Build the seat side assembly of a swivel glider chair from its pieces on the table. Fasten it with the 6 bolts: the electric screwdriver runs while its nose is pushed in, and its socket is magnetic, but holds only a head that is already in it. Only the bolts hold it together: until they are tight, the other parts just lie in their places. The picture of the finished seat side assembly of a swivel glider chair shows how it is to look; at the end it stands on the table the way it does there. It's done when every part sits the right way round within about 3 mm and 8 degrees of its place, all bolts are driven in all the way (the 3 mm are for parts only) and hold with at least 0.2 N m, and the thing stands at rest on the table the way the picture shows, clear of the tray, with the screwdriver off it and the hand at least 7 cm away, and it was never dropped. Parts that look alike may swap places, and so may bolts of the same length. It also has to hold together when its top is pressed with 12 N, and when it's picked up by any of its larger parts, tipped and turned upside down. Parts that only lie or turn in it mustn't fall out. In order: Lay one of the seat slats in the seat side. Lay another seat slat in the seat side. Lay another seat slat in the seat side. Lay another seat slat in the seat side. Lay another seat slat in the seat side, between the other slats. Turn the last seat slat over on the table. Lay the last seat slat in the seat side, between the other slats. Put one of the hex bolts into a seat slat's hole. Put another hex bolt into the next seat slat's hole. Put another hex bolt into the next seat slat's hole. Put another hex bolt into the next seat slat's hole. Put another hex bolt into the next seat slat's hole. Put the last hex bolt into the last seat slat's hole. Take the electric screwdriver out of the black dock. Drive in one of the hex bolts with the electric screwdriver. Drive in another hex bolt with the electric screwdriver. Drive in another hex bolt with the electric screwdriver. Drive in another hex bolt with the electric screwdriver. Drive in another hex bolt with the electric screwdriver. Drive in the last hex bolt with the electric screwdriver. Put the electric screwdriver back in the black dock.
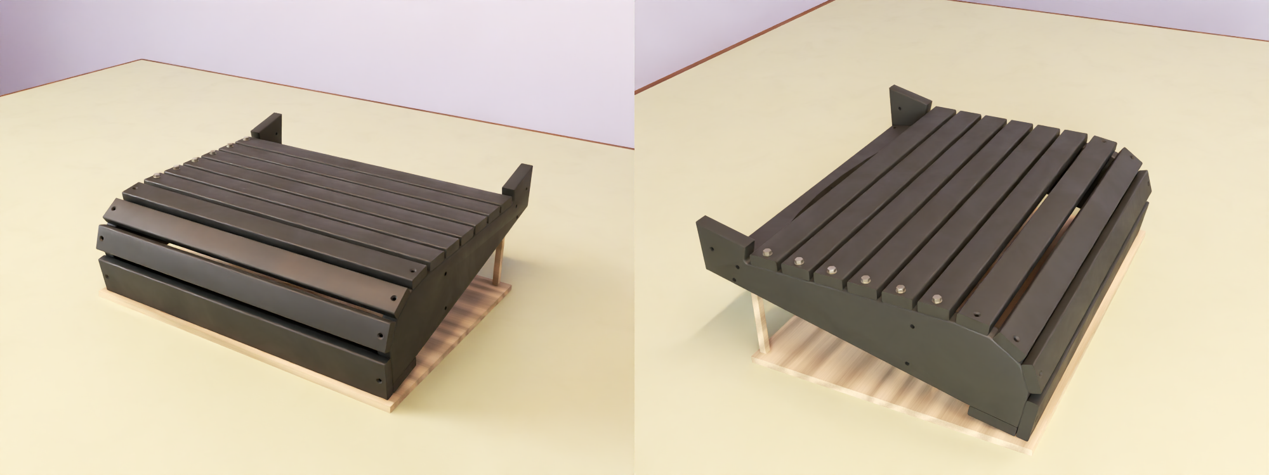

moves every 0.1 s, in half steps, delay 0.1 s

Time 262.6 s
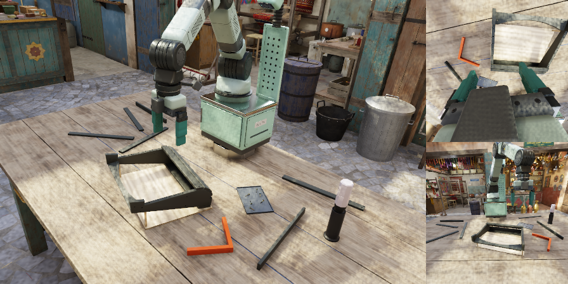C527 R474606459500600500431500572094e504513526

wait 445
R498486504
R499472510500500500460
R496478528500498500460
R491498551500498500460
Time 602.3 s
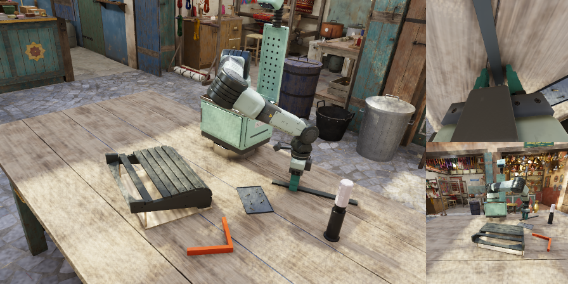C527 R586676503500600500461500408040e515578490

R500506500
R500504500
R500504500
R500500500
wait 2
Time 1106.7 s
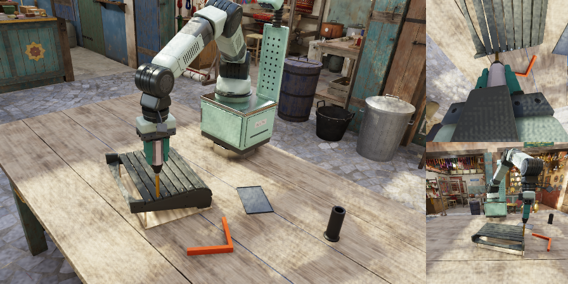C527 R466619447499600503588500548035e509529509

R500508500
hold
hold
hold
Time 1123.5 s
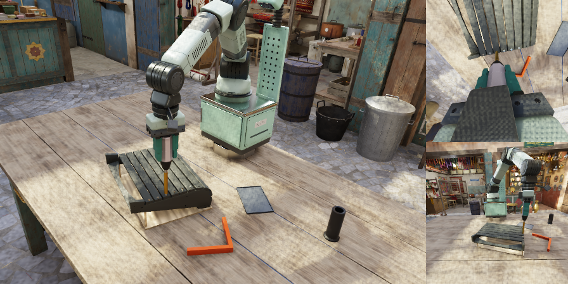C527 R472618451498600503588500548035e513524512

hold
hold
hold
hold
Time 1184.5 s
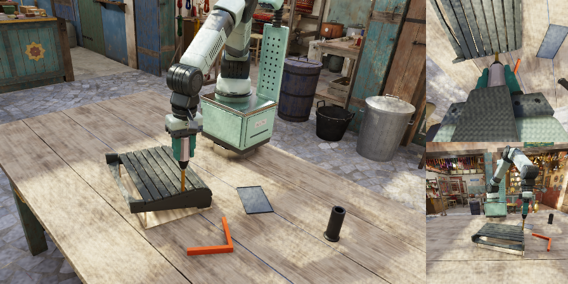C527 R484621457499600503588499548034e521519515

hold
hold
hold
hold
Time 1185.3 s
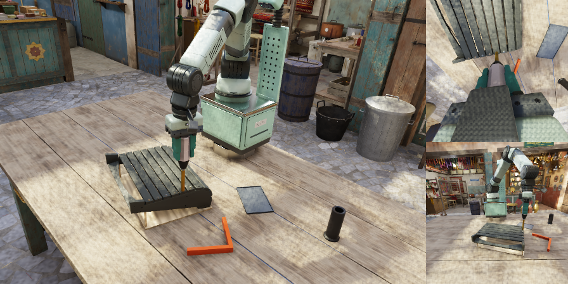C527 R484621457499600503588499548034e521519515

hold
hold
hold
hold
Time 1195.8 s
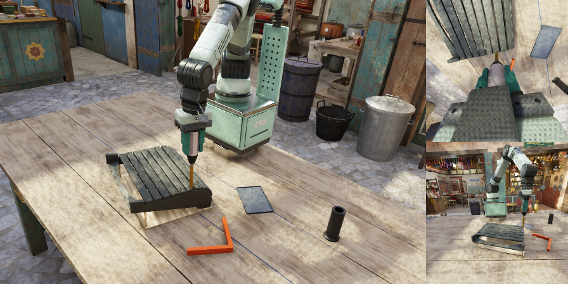C527 R491618461499600502588500548034e524514519

R496502500
R498502496
R502502496
R506502498
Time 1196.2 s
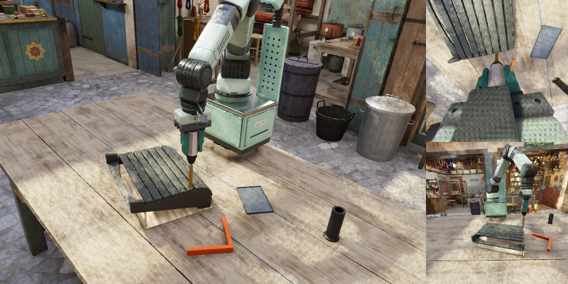C527 R490618461499600503588499548034e524515519

R506502502
R502500506
R500500508
R496502504
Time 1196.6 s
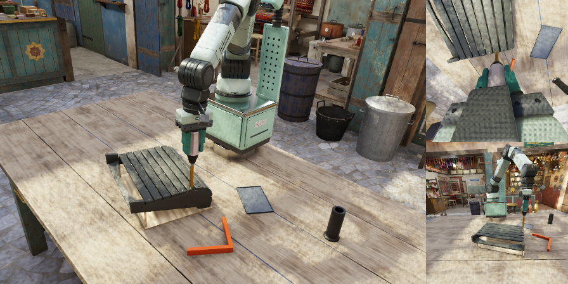C527 R491618461498600502588500548034e525514520

R494502500
R496500496
R498500494
R502500496
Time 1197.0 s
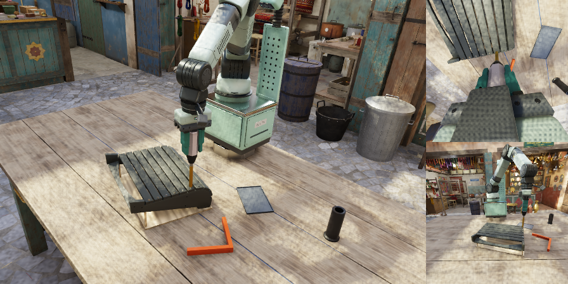C527 R490618461499600503588500548034e524514519

R506500498
R506500500
R504500504
R500500506
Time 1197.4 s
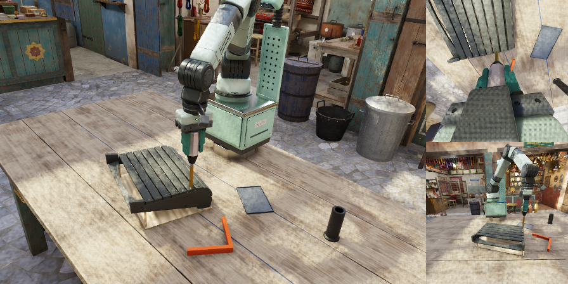C527 R491618461498600503588500548034e525515519

R496500504
R494502500
R496502496
R498500496
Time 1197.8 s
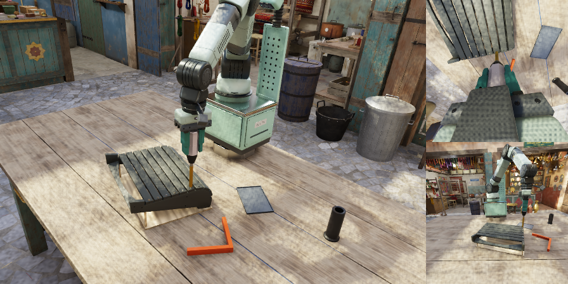C527 R490618461499600502588500548034e524514520

R502496498
R502498500
R502500502
hold
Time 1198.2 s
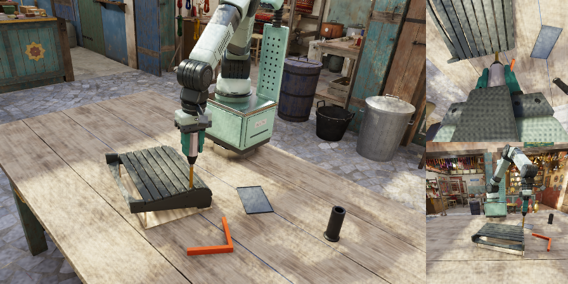C527 R491618461499600503588500548034e524515519

hold
R500500500
hold
hold
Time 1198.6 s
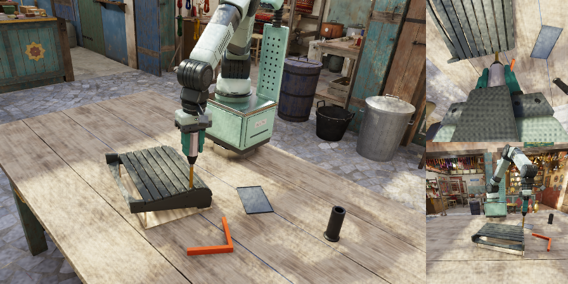C527 R491618461499600502588500548034e524514519

hold
hold
hold
R500502500
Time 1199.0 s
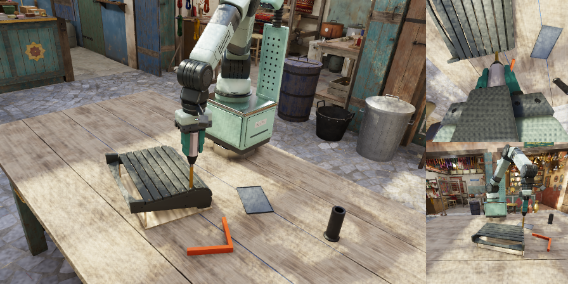C527 R491618461499600502588500548034e524514519

R500504500
R500506500
R500506500
R500506500
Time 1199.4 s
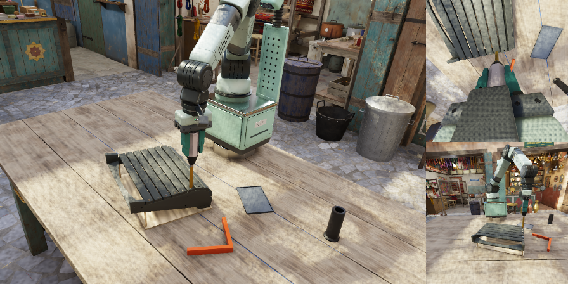C527 R491619461499600502588500548034e524515519

hold
R500506500
hold
R500506500
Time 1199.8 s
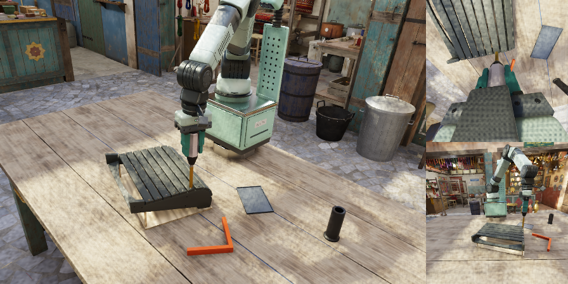C527 R491619461499600503588500548034e524515519

hold
R500506500
hold
hold
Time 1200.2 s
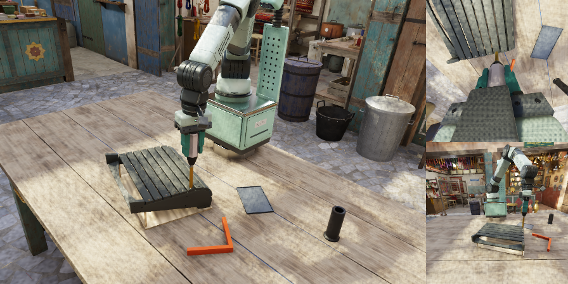C527 R491619461499600503588500548034e524515519

R500506502
hold
R500506500
hold
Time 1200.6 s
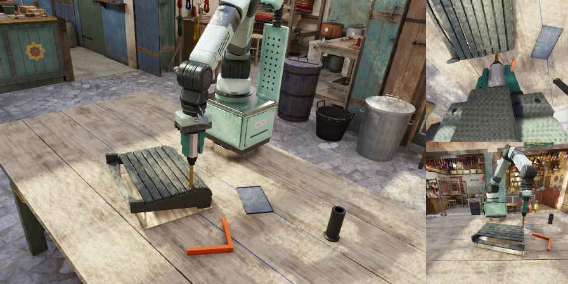C527 R491619461499600502588500548034e524515519

hold
hold
hold
hold
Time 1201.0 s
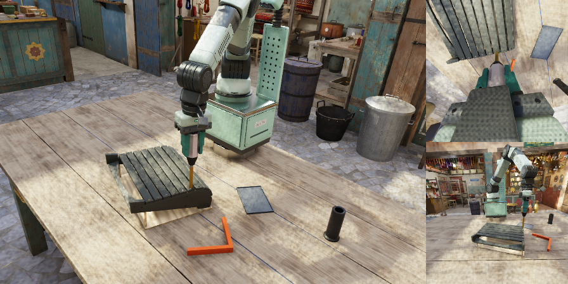C527 R491619461499600503588500548034e524515519

hold
hold
hold
R500506500
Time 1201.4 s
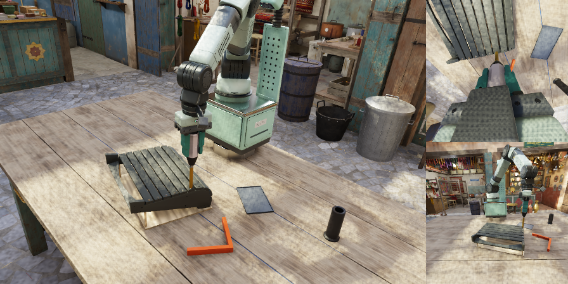C527 R491619461499600503588500548034e524515519

hold
hold
R502506500
hold
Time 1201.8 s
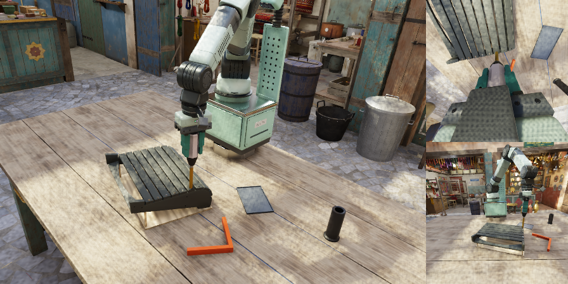C527 R491620461499600503588500548034e524515518

R500506500
R500506500
hold
hold
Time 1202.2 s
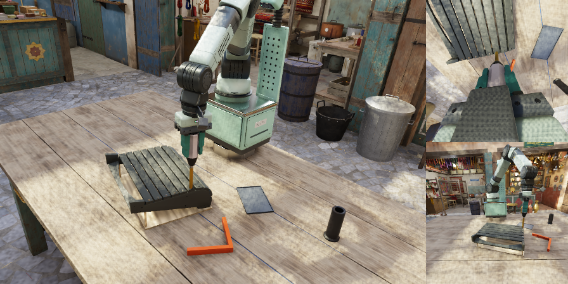C527 R491620461499600503588500548034e524515518

R500508500
hold
hold
hold
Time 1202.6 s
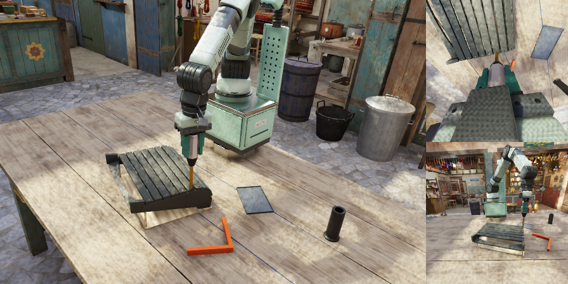C527 R491620461499600503588500548034e524515518

hold
hold
hold
hold
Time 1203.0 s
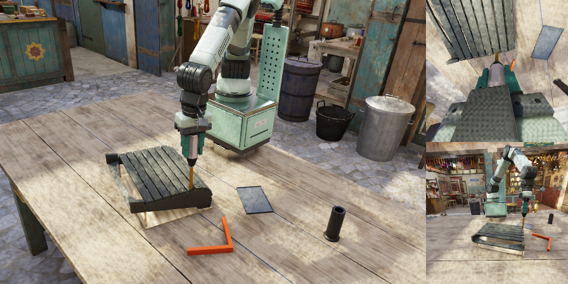C527 R491620461499600503588500548034e524515518

R500508500
hold
hold
hold
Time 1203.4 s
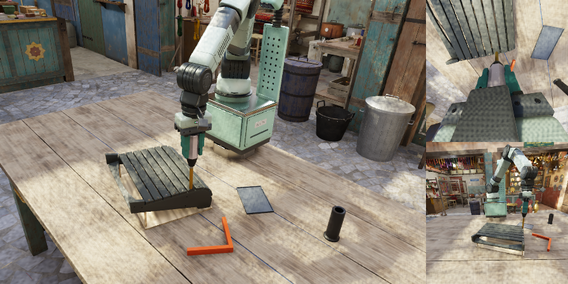C527 R491620461499600503588500548034e524516518

hold
hold
hold
hold
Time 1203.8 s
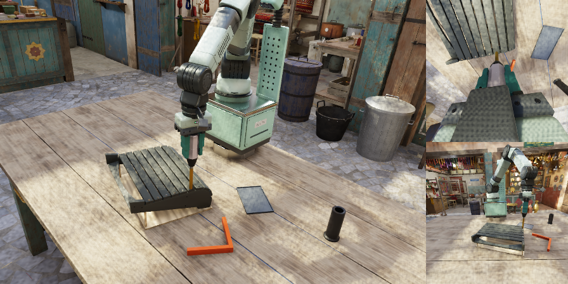C527 R491620461499600503588500548034e524516518

hold
R502508500
hold
R500506500
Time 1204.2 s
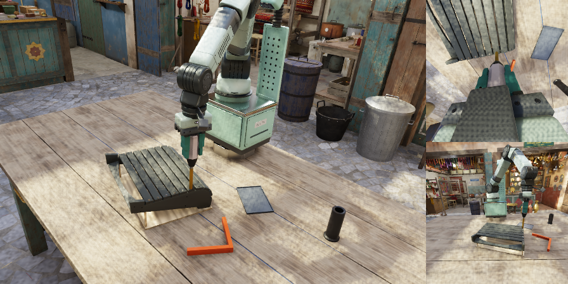C527 R491621461499600503588500548034e524516518

hold
hold
hold
hold
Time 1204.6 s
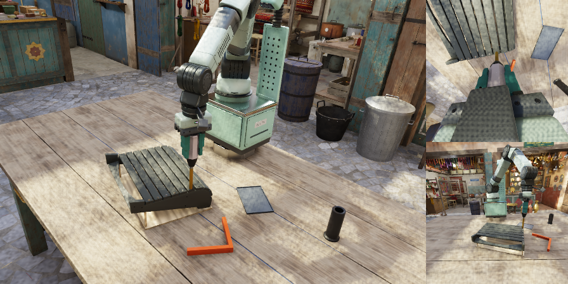C527 R491621461499600503588500548034e524516518

R502508500
hold
hold
R500506500
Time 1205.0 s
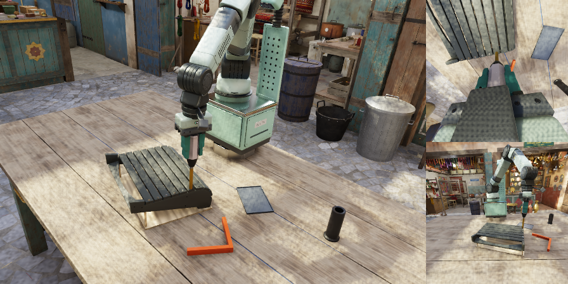C527 R491621461498600503588500548034e524516518

hold
hold
hold
hold
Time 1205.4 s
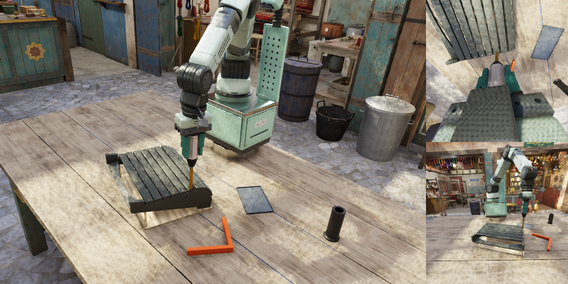C527 R491621461499600503588500548034e524516518

hold
hold
hold
hold
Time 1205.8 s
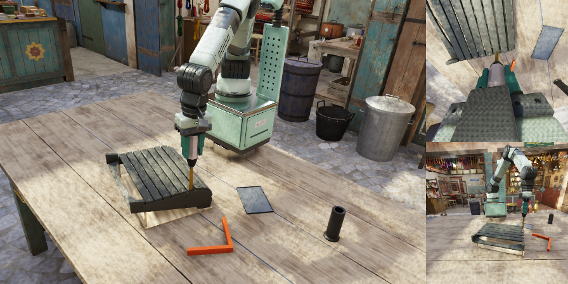C527 R491621461499600503588500548034e524516518

hold
hold
hold
hold
